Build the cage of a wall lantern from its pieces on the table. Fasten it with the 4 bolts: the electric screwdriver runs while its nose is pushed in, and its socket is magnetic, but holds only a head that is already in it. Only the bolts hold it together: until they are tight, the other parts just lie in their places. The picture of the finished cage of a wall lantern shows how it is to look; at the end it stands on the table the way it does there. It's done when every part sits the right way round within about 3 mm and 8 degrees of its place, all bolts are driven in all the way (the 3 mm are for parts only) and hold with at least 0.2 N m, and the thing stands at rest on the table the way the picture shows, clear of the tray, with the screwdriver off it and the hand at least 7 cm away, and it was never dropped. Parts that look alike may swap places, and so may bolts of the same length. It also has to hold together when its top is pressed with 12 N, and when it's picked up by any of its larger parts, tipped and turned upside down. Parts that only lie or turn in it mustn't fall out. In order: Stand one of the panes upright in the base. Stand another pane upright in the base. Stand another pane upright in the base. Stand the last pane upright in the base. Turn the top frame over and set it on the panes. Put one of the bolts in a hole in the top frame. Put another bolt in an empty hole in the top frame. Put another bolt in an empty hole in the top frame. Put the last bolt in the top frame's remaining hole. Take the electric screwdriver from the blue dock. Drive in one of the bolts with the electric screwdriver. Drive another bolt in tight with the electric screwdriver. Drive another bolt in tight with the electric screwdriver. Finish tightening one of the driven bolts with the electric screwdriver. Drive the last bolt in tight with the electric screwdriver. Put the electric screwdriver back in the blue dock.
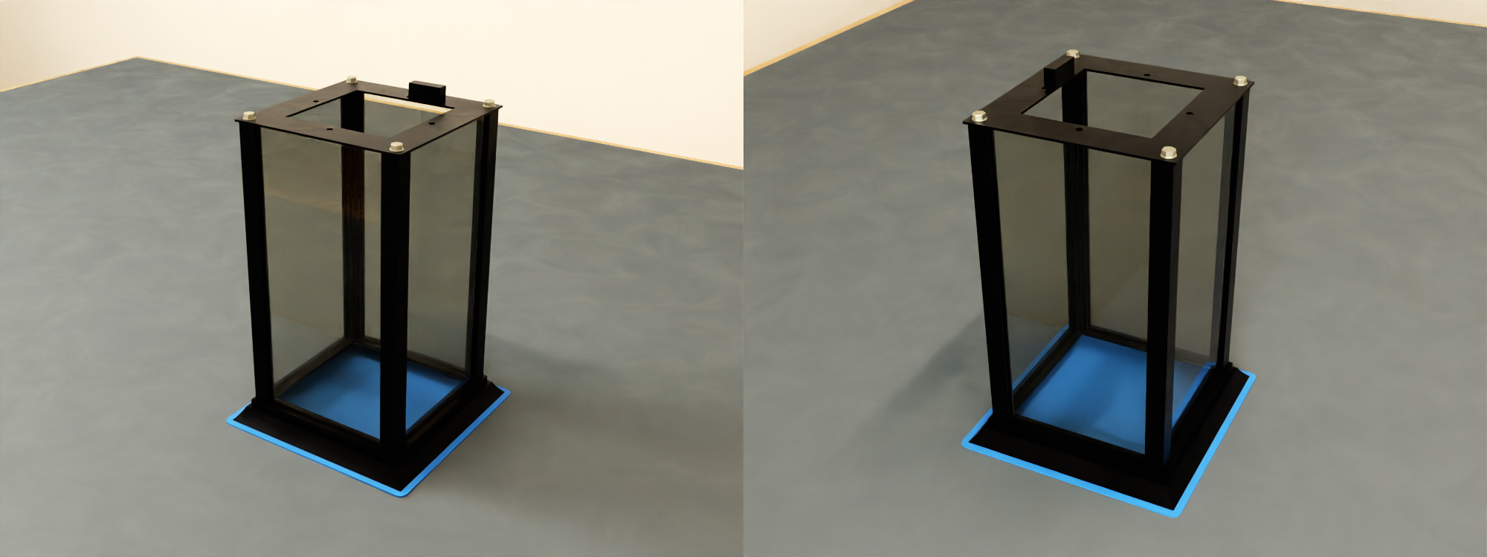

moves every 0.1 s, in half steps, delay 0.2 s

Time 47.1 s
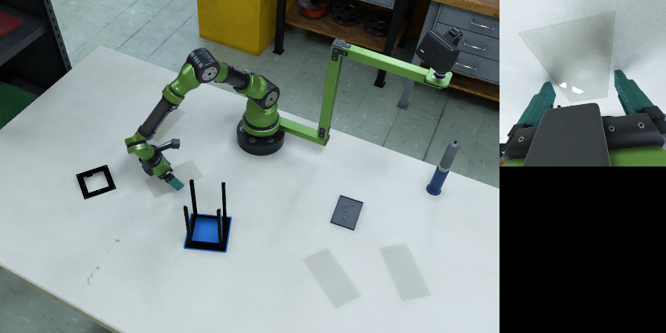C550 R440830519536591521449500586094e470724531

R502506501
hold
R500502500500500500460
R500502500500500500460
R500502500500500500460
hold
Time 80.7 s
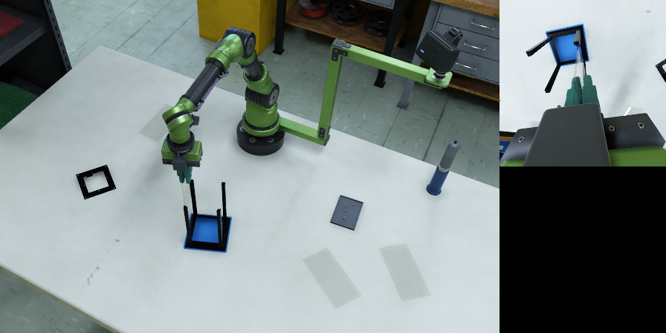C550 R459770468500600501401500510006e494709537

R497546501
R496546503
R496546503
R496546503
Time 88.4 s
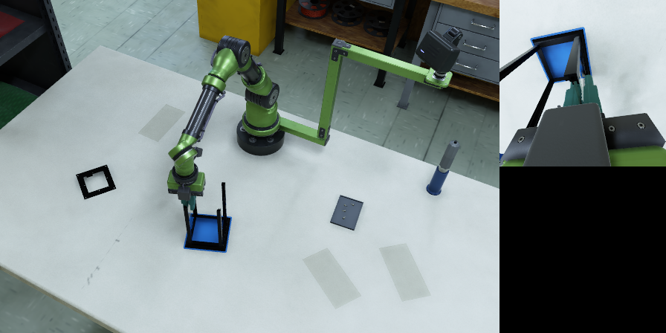C550 R460801468500600501401500510016e491713531

hold
R500496500
R500478500
R497454501
R497428501
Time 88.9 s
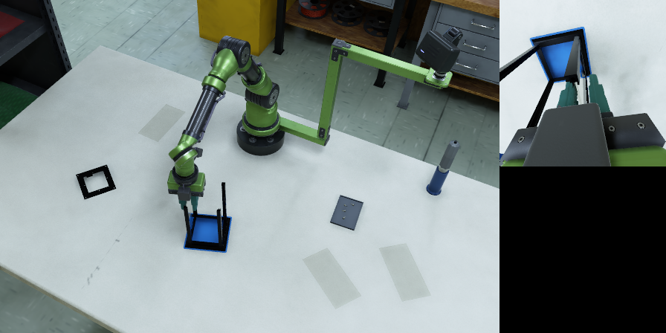C550 R460801468500600501401499510022e491713531

R504414500498500499500
R532422490496496498500
R561442477495490497500
R581464470491486495500
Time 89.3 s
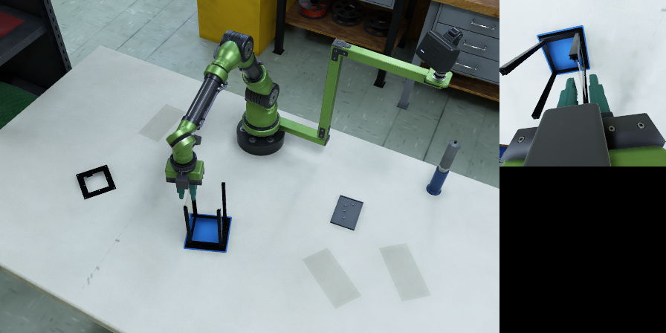C550 R459789468499600501401499510022e493710535

R592478466489486495540
R593490464489486495540
R591498463489484495540
R589504463488484496540
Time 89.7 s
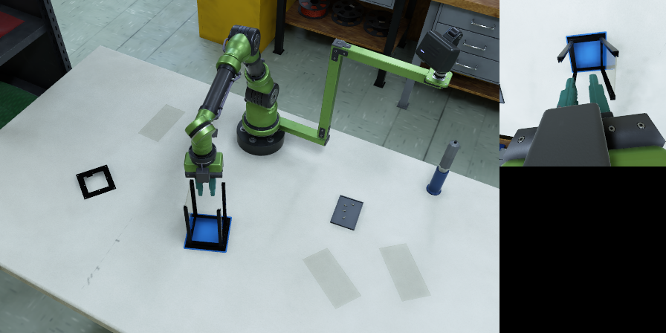C550 R476777462503600495400503501022e499708538

R593506464488484496540
R594518465488486496538
R594530465488486496500
R593534464488486496500
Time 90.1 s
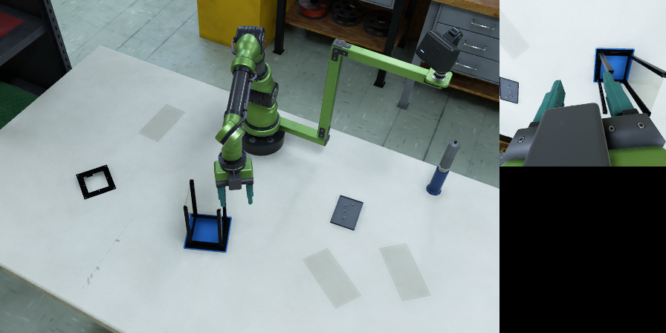C550 R496777453507599487401505488062e503708537

R587534466488486496500
R584540469490486497500e505512473
R580548471489486499500
R578550470487488498500
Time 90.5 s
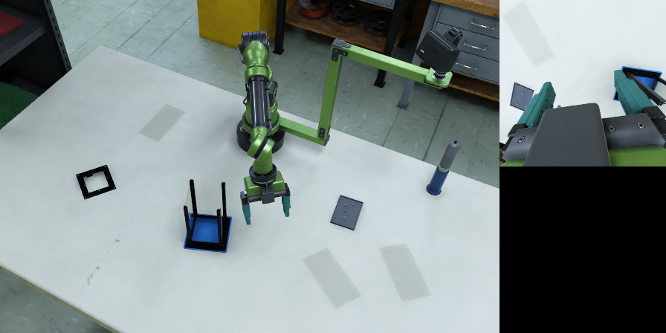C550 R517784446511597479403506477094e506709532

R579550469487488498500
R577554468489488499500
R575556469489488499500
R571558471489488499500
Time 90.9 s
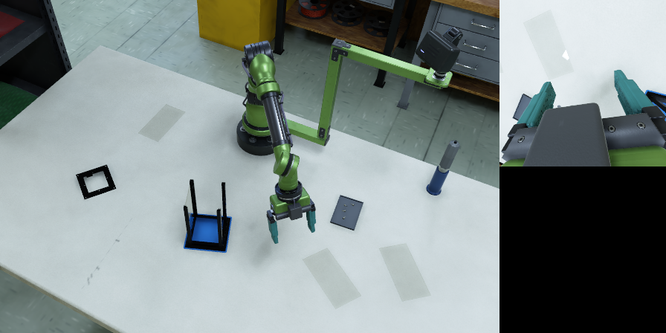C550 R534795439514595473406505467094e508713525

R569560475489490499500
R567566478489490499500
R562568480489490499500
R548564484
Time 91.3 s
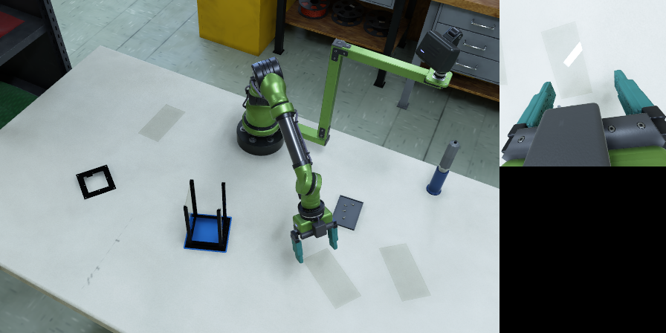C550 R551808433517593467409502459094e514720515

R531558487496496500500
R515550492
R504538497
R500520500
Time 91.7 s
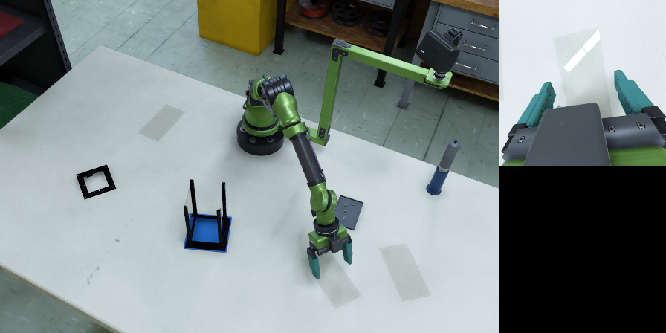C550 R562823429519591464411500454094e521728508

hold
R500500500
hold
hold
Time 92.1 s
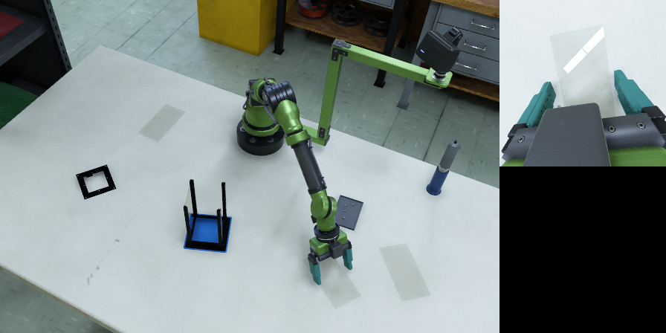C550 R562828429519591463411500454094e522731506

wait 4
R500504500
R498512499
R496516498
R497512496
R499506497498500499500
R500504500
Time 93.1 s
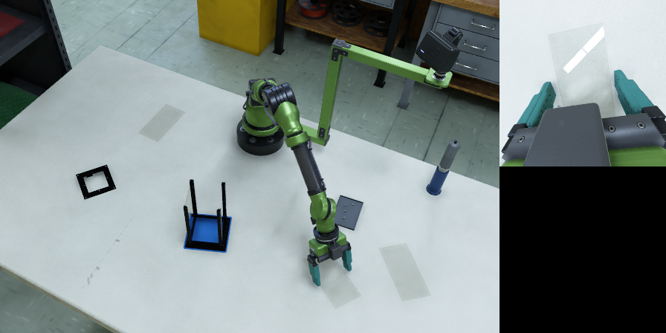C550 R562830429519591463411500454094e522732505

R500504500
hold
hold
R502502501500500500460
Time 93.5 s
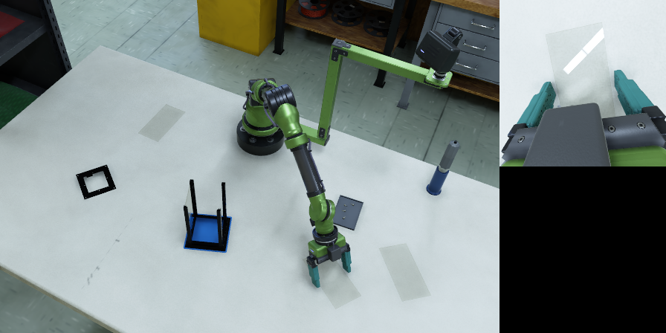C550 R562831428520591462411500454094e522732505

R502502501500500500460
R502502501500498500460
hold
hold
R496502498500500500490
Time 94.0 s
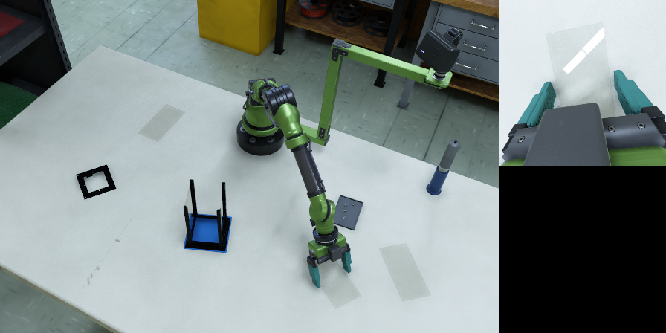C550 R562831428520591462412500453087e522732505

R496502498500500500490
R496502498500502500490
hold
hold
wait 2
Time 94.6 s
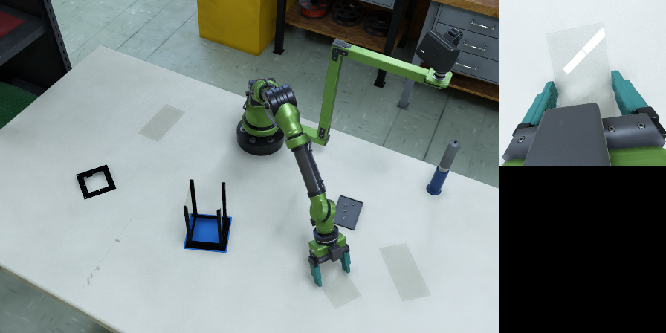C550 R562831428520591462411500454085e522732505

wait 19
R498500499
R496484500502500501500
R490464502501498503500
R474446511503490515500
R452440527509484531500
R438442538512480542500
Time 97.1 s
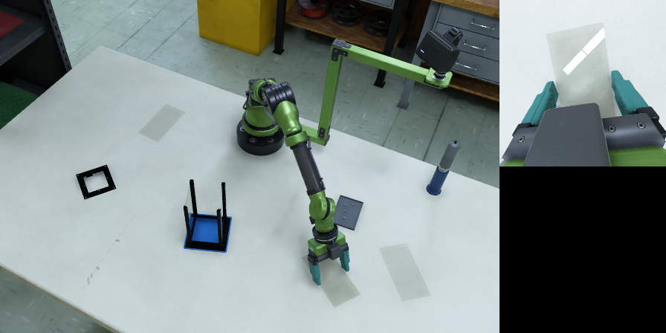C550 R561827428519591463412499453085e521730506

R432446541515476546500
R427450541517476545500
R425456540519476546500
R425464540522476545500
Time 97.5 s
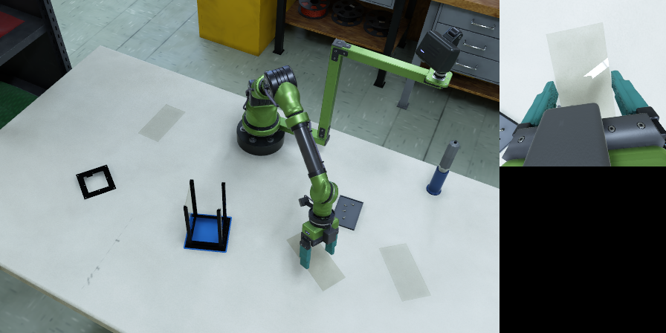C550 R548815436497596472423480440085e522722514

R424470538523476543500
R424476538525476544500
R426480539527476543500
R427488541528478541500
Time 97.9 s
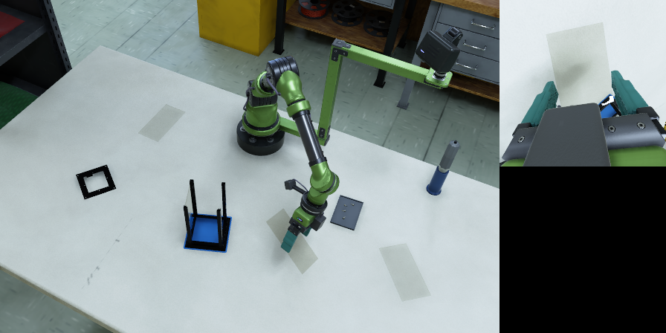C550 R532807445470594484444469423085e524719518

R426496543531478541500
R427500541534480540500
R427502537534482540500
R429508533534482538500
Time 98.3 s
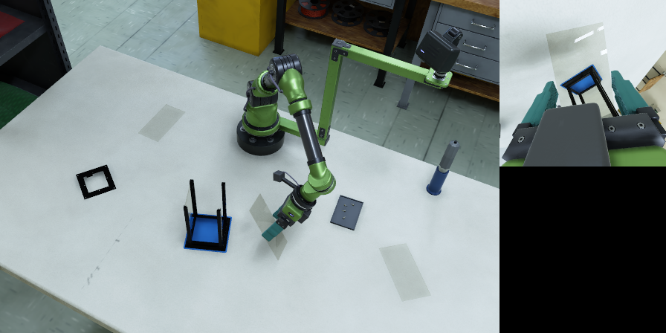C550 R516804454444583496468473409085e526718520

R429512533535484536500
R435518530528490528500
R445522524518494518500
R457522514509496509500
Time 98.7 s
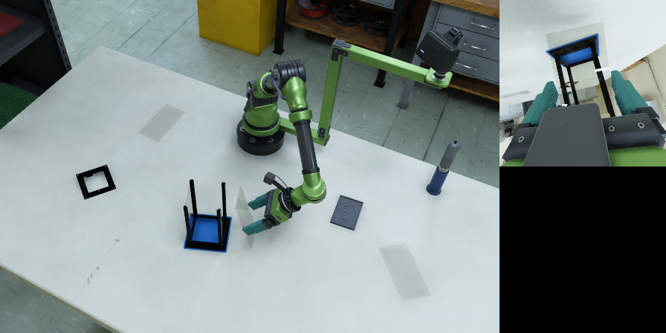C550 R500806461423563506486493401085e528721517

R470518507
R483510502
hold
R500500500
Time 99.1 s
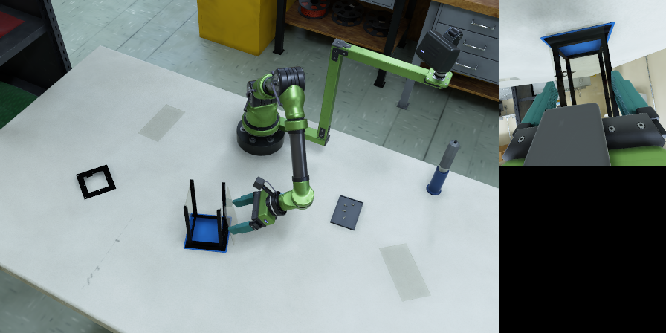C550 R490810465417556509490500401085e528723514

hold
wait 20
R501502498
R502506496
R501506498
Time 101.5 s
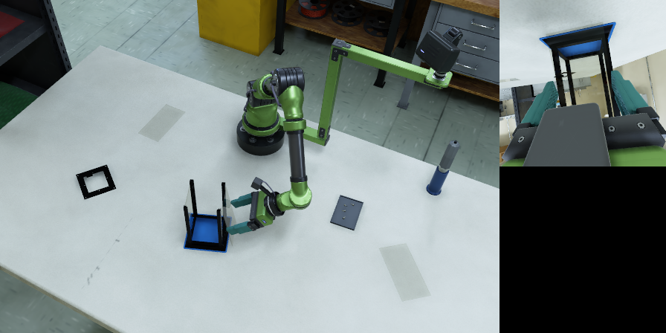C550 R489811465418556509490500401085e527723514

R498504499
hold
hold
hold
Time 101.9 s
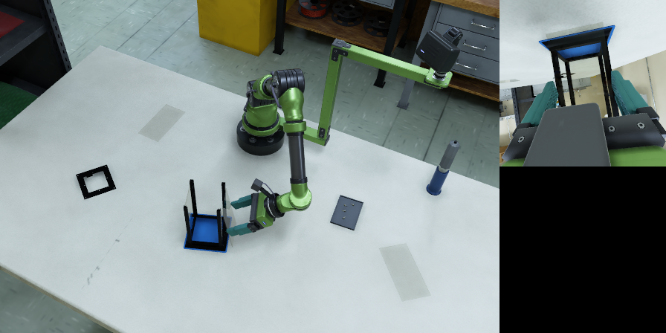C550 R489812465418556509490500401085e528724513

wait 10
R500500500500500500514
hold
hold
hold
hold
hold
R504496500
R521484499496504495500
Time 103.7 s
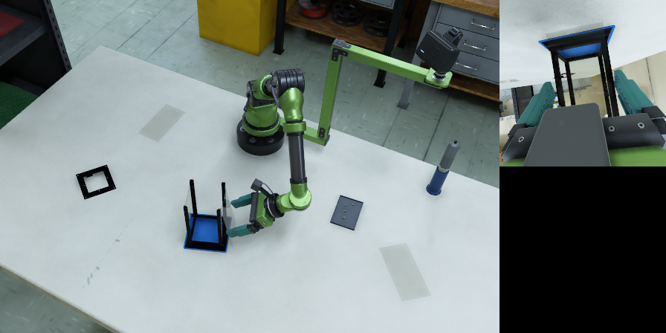C550 R489812465418556509490500401094e528724513

R532468499488510489500
R528452499475518483500
R515444501467526476460
R509446500467530472460
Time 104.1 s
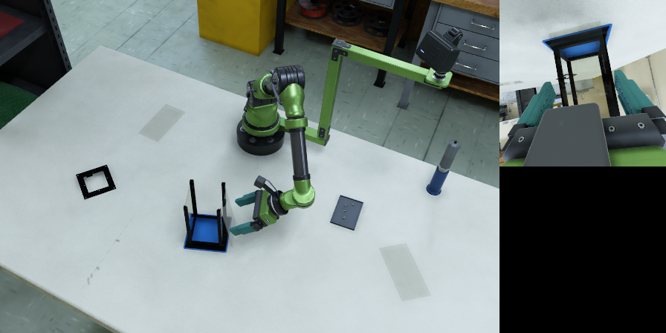C550 R493808464420559509486496401094e527722516

R505452498467532472460
R504456497469534473500
R501458498472534472460
R498460499474536471460
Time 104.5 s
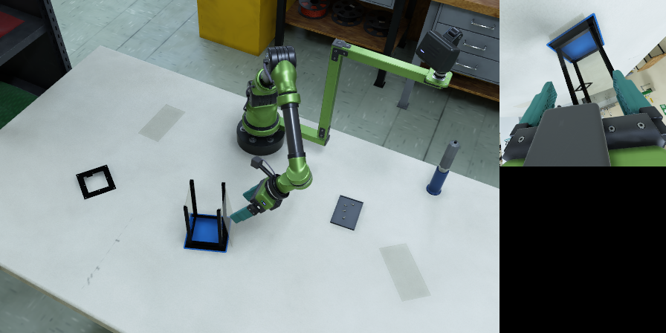C550 R496796464435576508462477410083e521713526

R496462500475538469472
R494468499477540470500
R491474500481540472500
R489478499483540471500
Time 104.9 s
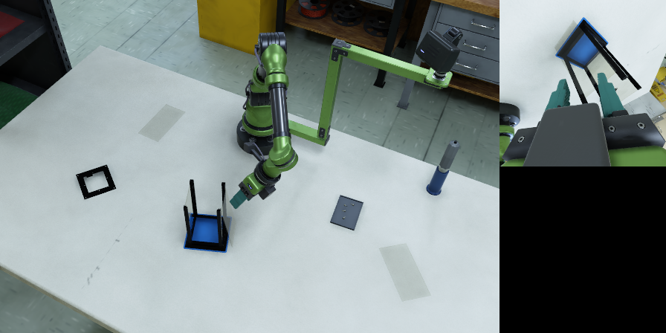C550 R496787464456590506434472431038e516709533

R487482500486542470500
R483486502489542469500
R480490503490542470500
R478494504493544470500
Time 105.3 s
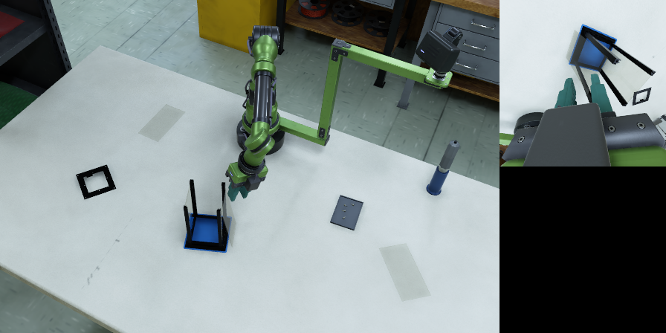C550 R493782464478598503411481459026e511707537

R475498505496544469500
R471506503498542470500
R471514503499536475500
R480526503501522485500
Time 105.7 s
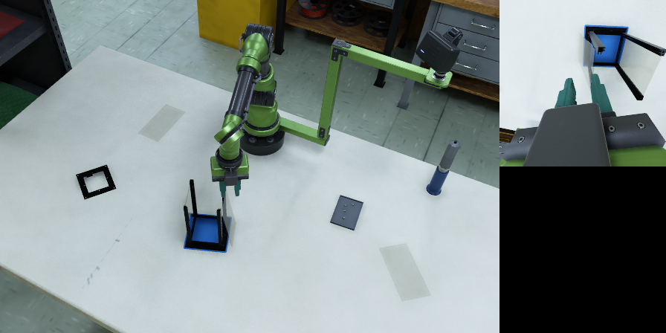C550 R489781465499600501401500488026e507707538

R489532503501508494500
R495520502
hold
R500500500
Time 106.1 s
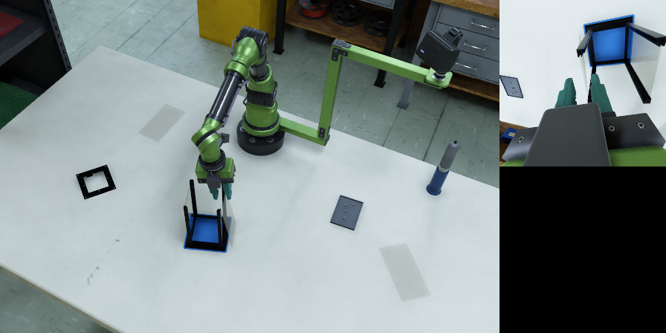C550 R484786466515599499402515510026e503708535

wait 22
R500502500
R504518500
R508538497498502499500
R511556497
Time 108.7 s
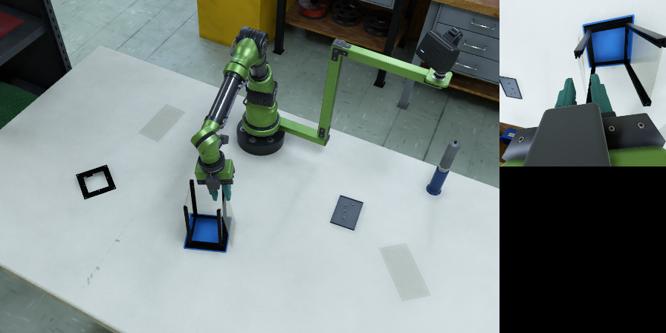C550 R484786466515599499402515510026e503708535

R509564496
R509558496
R507544499
R506526501
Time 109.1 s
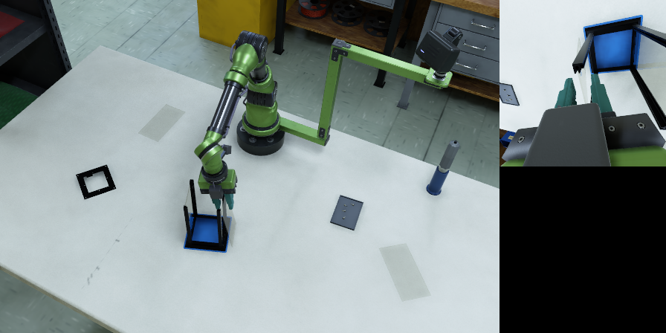C550 R486798465516599499402516510026e503710532

R504512500
R502506501
hold
hold
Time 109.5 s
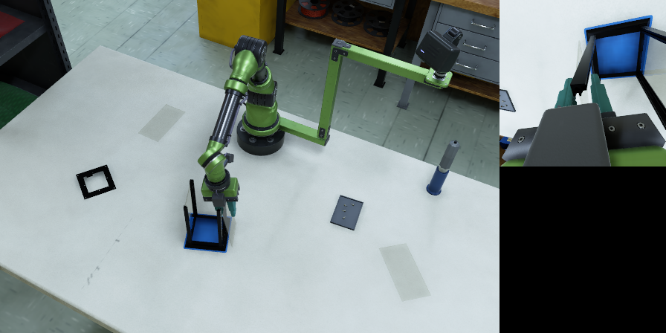C550 R487804465516599498402516510026e502711530

R498500499501500498474
hold
hold
hold
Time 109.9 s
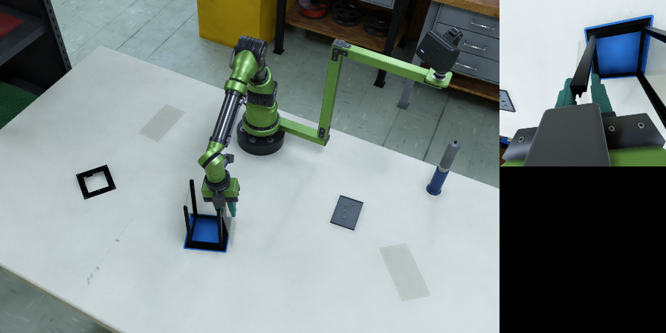C550 R487805465516599499402516510026e502711529

hold
hold
hold
hold
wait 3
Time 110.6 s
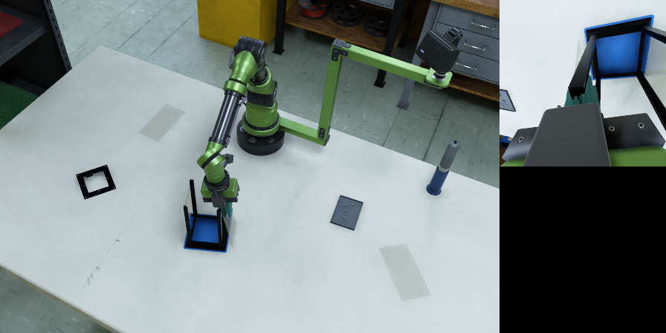C550 R487805465516599499402516510006e502711529

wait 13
R500494500
R502472501499500502500
R504446500
R504424500499500506500
R502410501502500510500
R499402502503500513500
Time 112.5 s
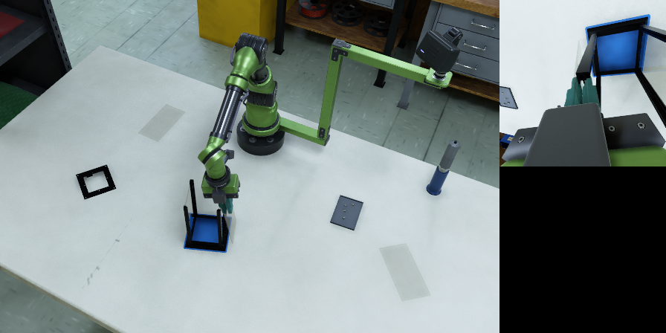C550 R487799465516599498402516510006e503710532

R495398502502500514500
R496396503502500514500
R498398504501500512500
R498400504501500507500
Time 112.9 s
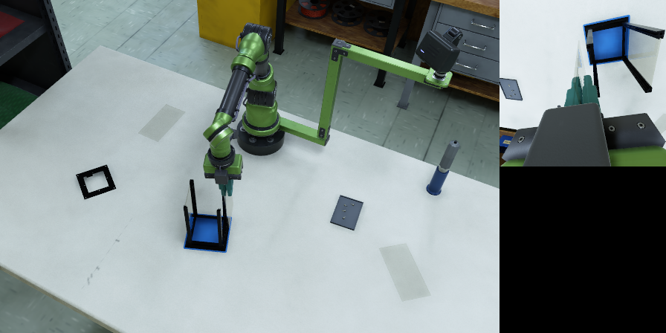C550 R487777465506600499401506511006e506706539

R496408500501506503500
R490442493502524501500
R484478487502544501500
R480498485499554502500
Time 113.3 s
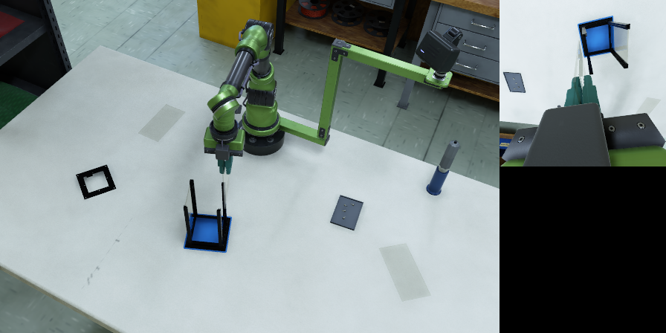C550 R486755466500600500401500512006e507706540

R479502485499556502500
R480502485499554502500
R480500485499554502500
R481500484499554502500
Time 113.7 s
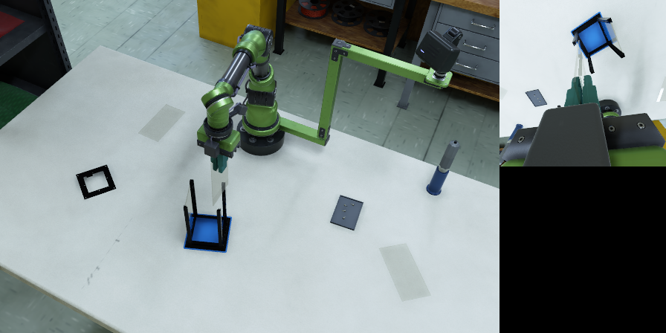C550 R482752463499600500412499548006e507708536

R480502483498554504500
R479502485498554504500
R480500485497554501500
R481498488497554501500
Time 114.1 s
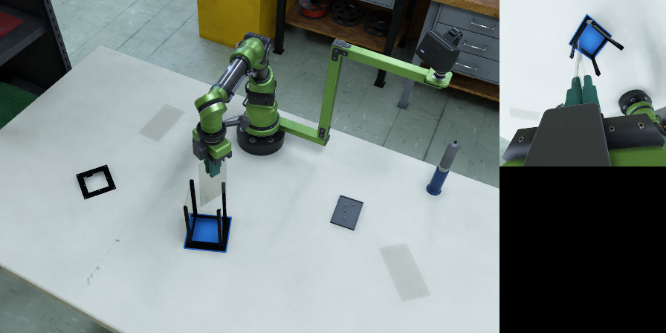C550 R478753459497600500440498580006e506710531

R481500488498554504500
R480500485498554504500
R480502485497550501500
R485508490497536501500
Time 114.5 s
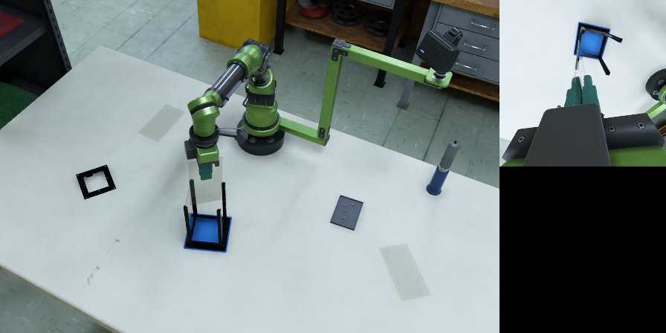C550 R474753456496600500477499597006e505713526

R492512494499522502500
R499512497499512502500
R500510500
hold
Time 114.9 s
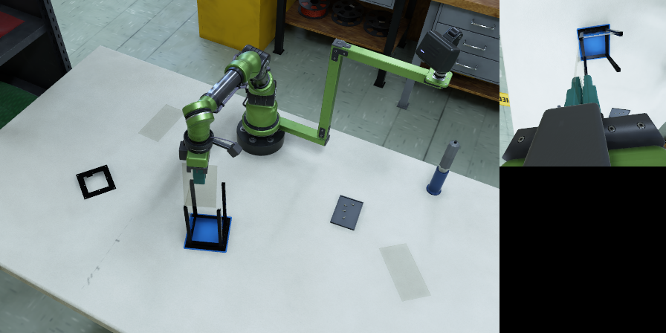C550 R471754454495600501506500600006e504715523

hold
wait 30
R498502499
R498506499
R500506500501500498500
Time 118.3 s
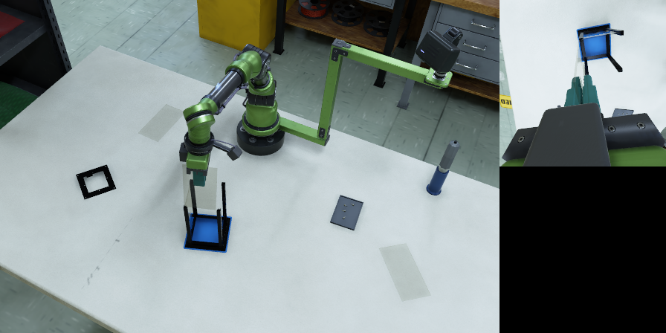C550 R471756454494600500508500600006e505714523

R502504501
R502504501
R504502500
R507498499
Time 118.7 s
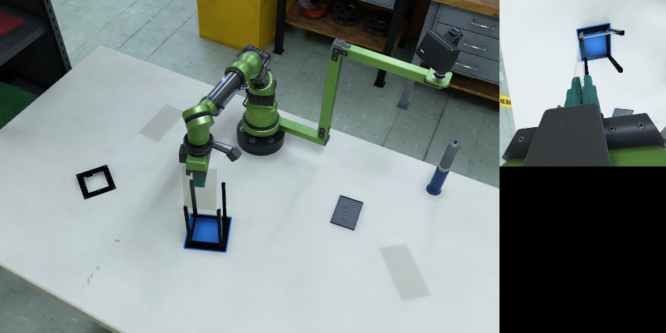C550 R470757454495600501508500600006e504715523

R506498501
hold
R505500503
R504500505
